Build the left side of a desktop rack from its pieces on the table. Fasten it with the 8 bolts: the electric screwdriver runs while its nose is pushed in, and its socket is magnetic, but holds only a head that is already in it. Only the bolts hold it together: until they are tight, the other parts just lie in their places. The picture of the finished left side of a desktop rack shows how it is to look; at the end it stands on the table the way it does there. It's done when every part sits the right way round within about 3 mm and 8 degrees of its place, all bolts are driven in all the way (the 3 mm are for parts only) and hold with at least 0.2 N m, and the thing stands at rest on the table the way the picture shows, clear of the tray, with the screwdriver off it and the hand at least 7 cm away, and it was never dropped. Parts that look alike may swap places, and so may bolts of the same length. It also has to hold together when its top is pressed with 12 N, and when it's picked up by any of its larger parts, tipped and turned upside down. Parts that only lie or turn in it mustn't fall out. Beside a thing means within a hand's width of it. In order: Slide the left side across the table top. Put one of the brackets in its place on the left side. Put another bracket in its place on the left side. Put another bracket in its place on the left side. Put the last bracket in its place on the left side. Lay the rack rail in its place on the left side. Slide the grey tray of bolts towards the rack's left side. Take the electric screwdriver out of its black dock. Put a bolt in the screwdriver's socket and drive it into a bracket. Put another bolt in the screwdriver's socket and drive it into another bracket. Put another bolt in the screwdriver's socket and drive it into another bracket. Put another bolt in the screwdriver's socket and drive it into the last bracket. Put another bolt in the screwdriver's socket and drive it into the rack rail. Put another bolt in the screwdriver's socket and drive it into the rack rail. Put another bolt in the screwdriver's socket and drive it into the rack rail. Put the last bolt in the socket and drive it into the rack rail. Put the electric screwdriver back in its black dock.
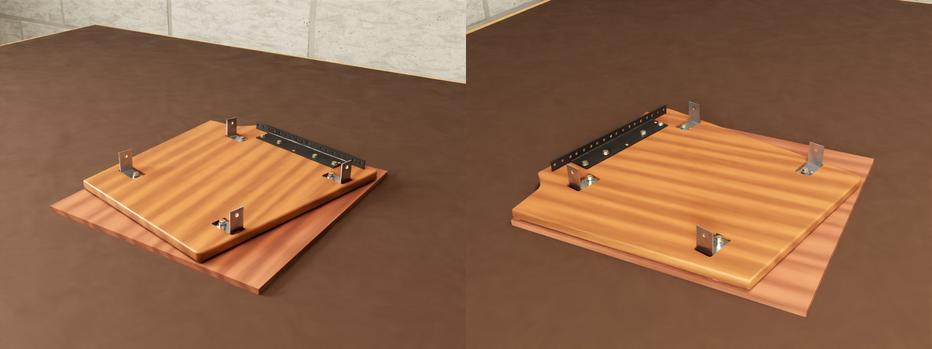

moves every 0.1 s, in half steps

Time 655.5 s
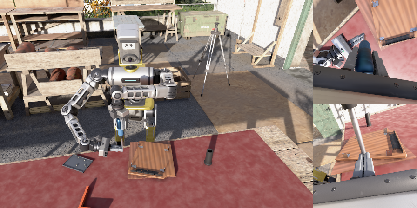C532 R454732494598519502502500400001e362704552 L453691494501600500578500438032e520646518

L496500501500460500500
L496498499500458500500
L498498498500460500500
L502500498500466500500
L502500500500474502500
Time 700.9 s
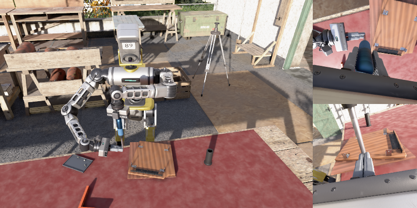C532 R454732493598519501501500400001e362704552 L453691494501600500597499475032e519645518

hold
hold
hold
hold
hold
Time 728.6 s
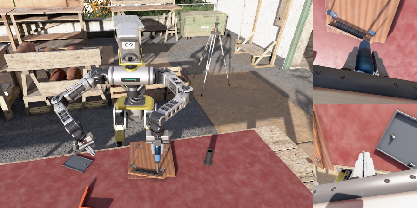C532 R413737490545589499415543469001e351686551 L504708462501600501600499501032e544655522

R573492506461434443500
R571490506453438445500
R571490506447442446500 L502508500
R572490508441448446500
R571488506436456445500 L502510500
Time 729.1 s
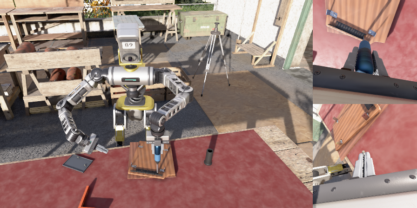C532 R432734492584554500472542414001e354697556 L504708462501600501600499501032e544655522

R567488505432462446500
R563490506438470453500
R561492507448480462500
R557494506463488473500
R550496503480494484500 L500510500
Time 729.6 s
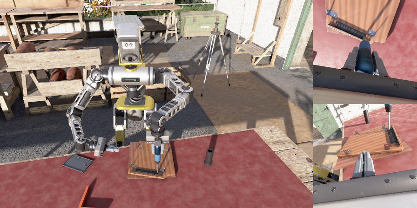C532 R449732493598521501501503400001e366712559 L504708462501600501600499501032e544655522

R539498499490498494500
R525502501
R514500499 L500510500
R506500499
hold
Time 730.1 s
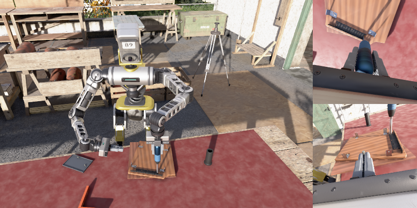C532 R454732493598520501501500400001e370714558 L504709462501600501600499501032e544655522

L502510500
hold
hold
hold
hold
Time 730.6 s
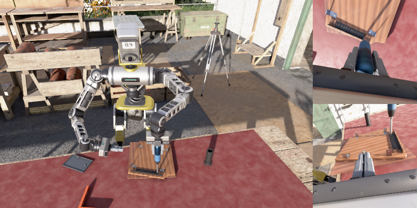C532 R454732493598520501501500400001e370714558 L504709462501600501600499501032e544655522

hold
hold
hold
hold
hold
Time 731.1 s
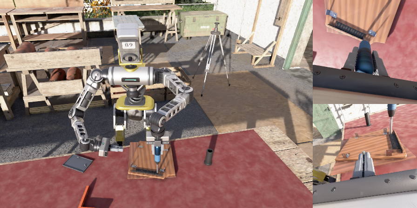C532 R454732493598520501501500400001e370714558 L504709462501600501600499501032e544655522

hold
hold
hold
hold
hold
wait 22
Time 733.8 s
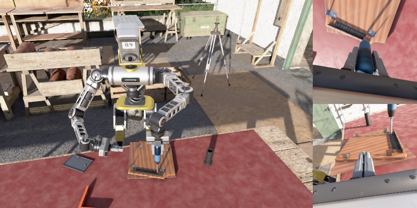C532 R454732493598520501501500400001e370714558 L504709462500600501600500501032e544655522

L502506498
L502504498
L500500500
L500498500
L500498500500498500500
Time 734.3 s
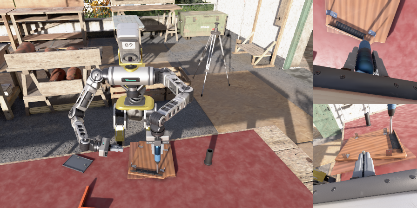C532 R454732493598520501501500400001e370714558 L504708462501600501600499501032e544655522

L500500498500496500500
L500498500500496500500
L500498500500496498500
L502496500
L502494500500498500500
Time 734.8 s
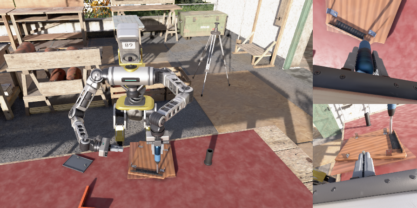C532 R454732493598520501501500400001e370714558 L504708462501600501600499504032e544655522

L502490500
hold
L500490500
hold
hold
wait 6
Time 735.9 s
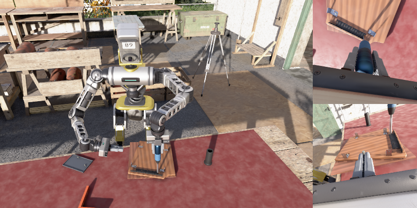C532 R454732493598520501501500400001e370714558 L504707462501600501600499505032e544654522

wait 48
L500496500
L500484500500502500500
L498468502500504500500
L498458502500504500500
L498458502500504500500
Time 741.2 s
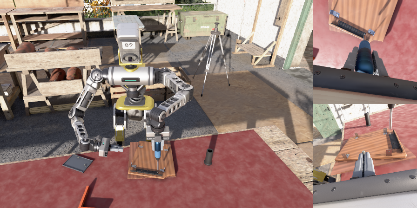C532 R454732493598520501501500400001e370714558 L504700462501600501600499502032e543652522

L491472506
L482486510
L464486521
L448480532
L432474542
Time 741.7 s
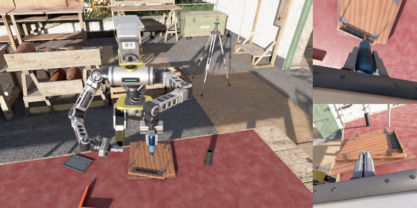C532 R454732493598520501501500400001e370714558 L495696468501600501600499502032e542649521

L423470548
L419470549
L419472549
L419474549
L421472549e456476498
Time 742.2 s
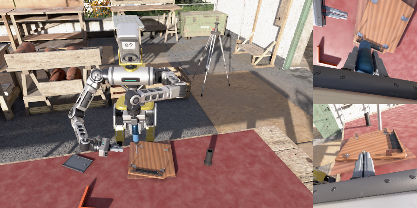C532 R454732493598520501501500400001e370714558 L475689480501600501600499502032e533645520

L424474546
L427480541
L438490535
L451500528
L466506520
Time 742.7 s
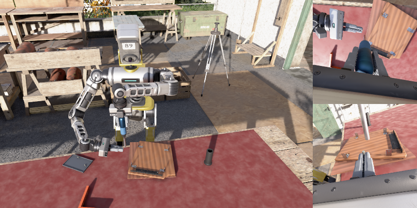C532 R454732493598520501501500400001e369714558 L456686490501600501600499502032e521641519

L480506513
L493502506
L498500500
hold
L500498500
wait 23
L498500502
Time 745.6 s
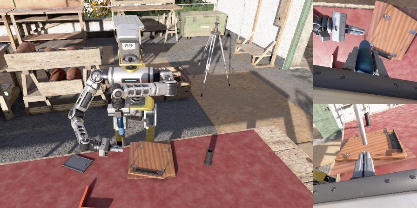C532 R454732493598520501501500400001e370714558 L455687492501600501600499502032e520642519

L495504507
L494510510500498500500
L496512509
L497510507
L498508502
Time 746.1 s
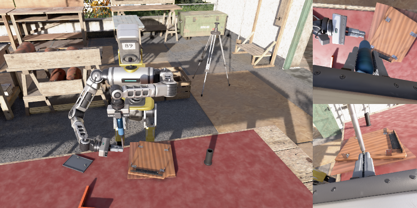C532 R454732493598520501501500400001e370714558 L453690493501600501600499503032e520643519

L500506500
L502502498
hold
R500496500500500498500 L502498502
L501498504
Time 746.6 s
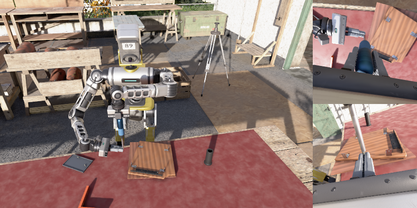C532 R454732493598519501501500400001e370714558 L454690493501600501600499503032e520643518

R500498500
L498500502
L496500501
L496500499
L497500497
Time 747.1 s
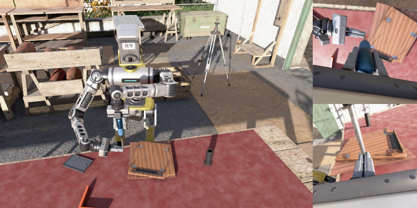C532 R454732493598519501501500400001e370714558 L453690493501600501600499503032e519643518

hold
L502500498
L504500499
L506500499
L504500501
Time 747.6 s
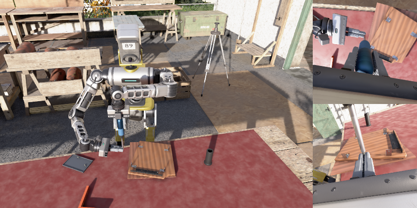C532 R454732493598519501501500400001e370714558 L454690493500600501600500503032e520644518

L503498503498502498500
L501498504498510498500
L500500500500522498500
L498502498500538498500
L498502498500554498500
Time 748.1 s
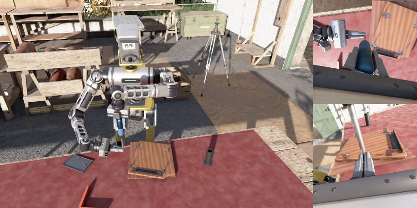C532 R454732493598519501501500400001e370714558 L453690493501600501598499481032e520644518

L500500500500562498500
L500500500500566500500
L500502500500568500500
L500502500500568500500
L500498500498556500500
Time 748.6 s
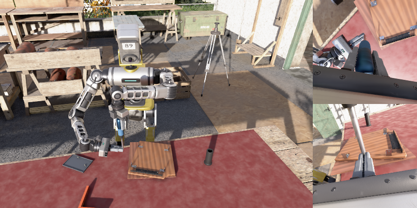C532 R454732493598519501501500400001e370714558 L453691493501600501569500427032e520646518

L502498500498536500500
L502498500500508500500
L502500500500484500500
L500500500500468500500
L500498502500462498500
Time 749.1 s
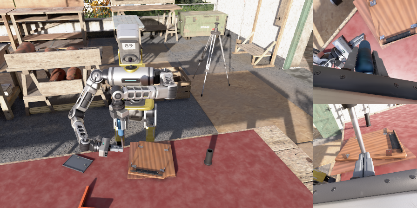C532 R454732493598519501501500400001e370714558 L454691493501600501570500429032e520646518

L498498502500460498500
L498498502500460500500
L498498500500460500500
L498498498500460500500
L500498498500462500500
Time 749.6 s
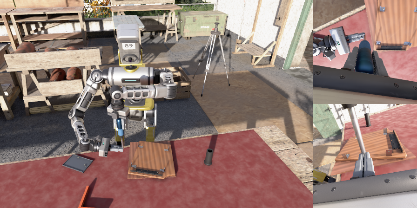C532 R454732493598519501501500400001e370714558 L453691493501600501593499464032e520645518

L502500500500470500500
L502500502500480500500
hold
hold
hold
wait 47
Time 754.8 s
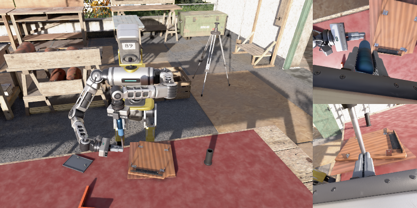C532 R454732493598519501501500400001e370714558 L453691494501600501597499475032e520645518

R500500500500500500514
R500500500500500500512
hold
hold
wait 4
L500496500
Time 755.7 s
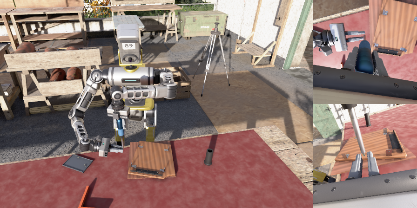C532 R454732493598519501501500400013e370714558 L453691494501600501597499475032e520645518

L500494500
L500492500
L500488498
R498500500 L503486497
R490498500 L507486494498498500500
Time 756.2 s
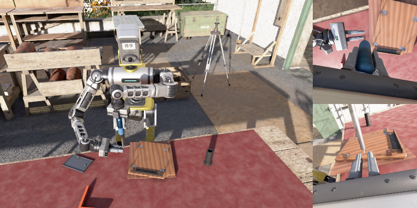C532 R454732493598519501501500400013e370714558 L454689493501600501597499475032e520644518

R479500499500500502500 L518490488498496500500
R465502498506502509500 L537496473500494500500e525494503
R449506493513504522503 L558502458500490500500
R434512488523508538500 L570508447500488500500
R422516483531514555495 L575514444500486500500
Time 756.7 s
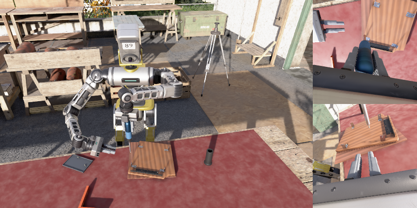C532 R440734491592540501495513401016e362708557 L467689483501600501599499483032e527644519

R411516479535522566500 L577514444500486500500
R406514476537528574500 L577514444500486500500
R404514475536534576500 L577514444500486500500
R404514475531540575500 L577514444500486498500
R403512477523544575500 L574516448500488498500
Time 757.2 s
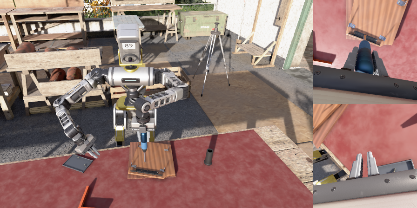C532 R415738485546589500451525416012e354690549 L488694468501600501600499497032e536648520

R407512478518544572500 L562522455500490500500
R420516481512540563500 L540530470500492500500
R437522485507532550500 L521534483
R459528493503520532500 L507528494
R481530498502510516500 L502516500
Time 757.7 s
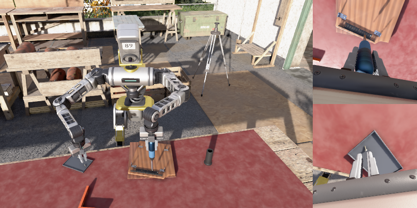C532 R398742481503600500424502436012e358684542 L496701462501600501600499501032e538652520

R494526501 L500506500
R500518500500500502500
hold
hold
hold
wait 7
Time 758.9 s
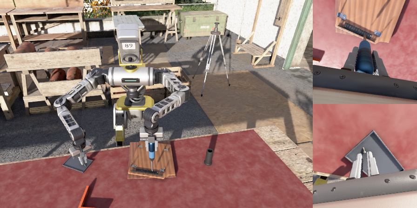C532 R397746481500600501423500437012e359685541 L496702462501600501600499501032e538652520

hold
hold
hold
hold
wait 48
R500502500 L500500502
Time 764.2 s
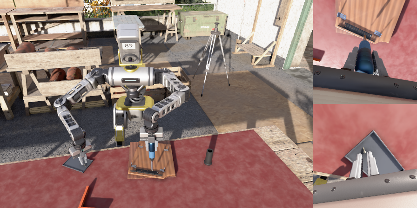C532 R397746481500600501423500437012e359685541 L496702462501600501600499501032e538652520

R503504495500496500500 L498502502
R506508492500494500500 L499506504
R508510490500494500500 L499508504
R508514492500494500500 L501508506
R505514495 L501506504
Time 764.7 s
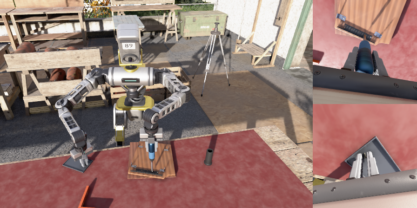C532 R399749479500600501426501433012e361686540 L496705463501600501600499501032e539653520

R500512500 L500504502
R498508500 L502502498
R500504500 L502500500
R500502500 L501500506
L499500506
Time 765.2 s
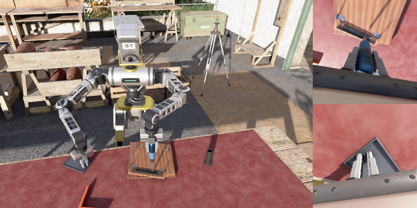C532 R399750479500600501426500433011e362687540 L497706464501600501600499501032e540654520

L496500499
R500502500500500500488
L503500497
L506498501
L499498504
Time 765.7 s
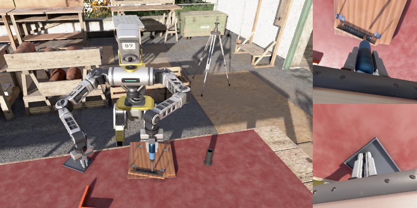C532 R398750479500600501426500433006e361687540 L497706464500600501600500501032e540654520

L495498503
L497498497
R500500500 L503498493
R500496500 L504500501
R500490502500494500500 L504500507
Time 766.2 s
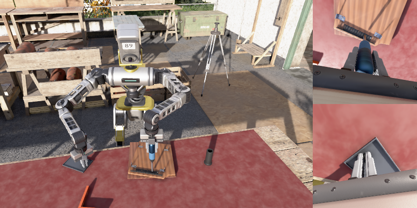C532 R399750479500600501426500433006e361687540 L497706464501600501600499501032e540654520

R498486502498480500500 L501500504
R495488503500462500500 L498498498
R491492504500442500500 L498500498
R489498507500432500500
R490502509500434500500
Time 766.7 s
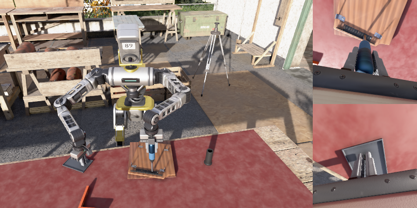C532 R397748480499600500464500407006e359685541 L497707464501600501600499501032e540654520

R491506506500446500500
R495510503500466500500
R498510502500484500500
R500508500
R500506500
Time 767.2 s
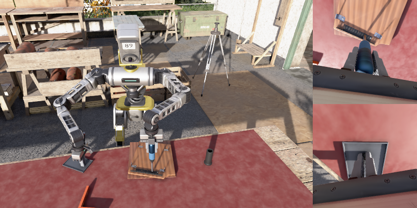C532 R396750481499600500486500401006e358685541 L497707464501600501600499501032e540654520

hold
R500500500500500500515
R500500500500500500506
hold
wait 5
R500498500
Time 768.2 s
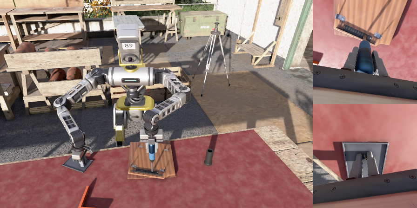C532 R396750481500600500486500401012e358685541 L497707464501600501600499501032e540654520

R502490500
R502484500
R500482500
R498486500500504500500
R500492500500516500500
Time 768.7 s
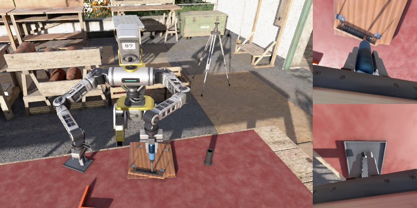C532 R396747481499600500485500401012e358683541 L497707464501600501600499501032e540654520

R500498500500534500503
R502500500500556500500
R502500500500576500495
R502500500500592500500
R502498502500602500500
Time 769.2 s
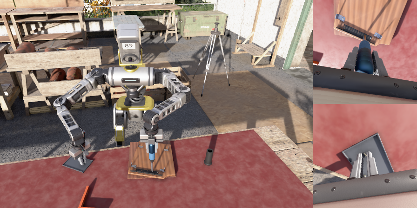C532 R396747481499600500433500426010e358685541 L497707464501600501600499501032e540654520

R502498502500604500500
R504500501500604500500
R502500500500604500500
R502500500500604500500
R502498502500604500500
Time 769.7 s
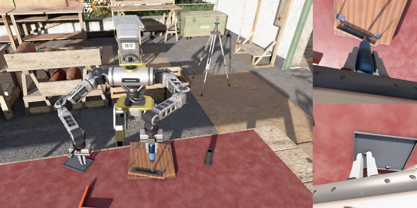C532 R397746481500600500401500514010e359688542 L497707464501600501600499501032e540654520

R502498502500604500500
R502498500500606500500
R504500499500606500500
R504500499500604500500
R502500500500598500500
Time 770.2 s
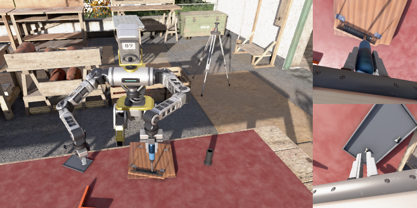C532 R398746481500600500457500590010e361691543 L497707463501600501600499501032e540654520

R500500500500588500500
R502500500500572500500
R502500500500548500500
R500500500500528500500
hold
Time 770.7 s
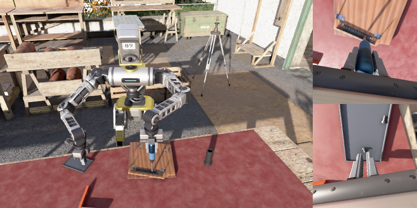C532 R398746480500600500513500599010e362693543 L497707463501600501600499501032e540654520

hold
hold
hold
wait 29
R500504500 L500498498
R498510500 L501500496
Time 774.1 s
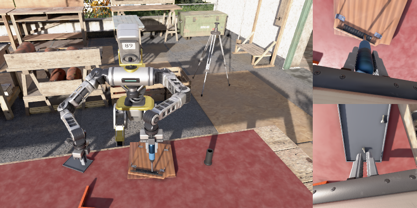C532 R398747480500600500514500599010e362693543 L497707463501600501600499501032e539654520

R498516502 L500500500
R498518502 L499498506
R500516500 L497498503
R500512500 L495498497
L501500496
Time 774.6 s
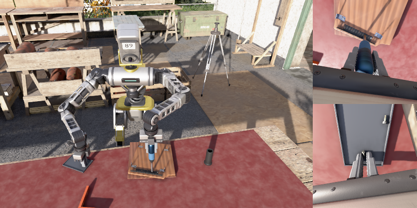C532 R398750481500600500514500599010e362695544 L496707463501600501600499501032e539655520

R500502500500500502490 L506498499
L505498503
R500502500500500500500 L497498505
L496498499
L497498495
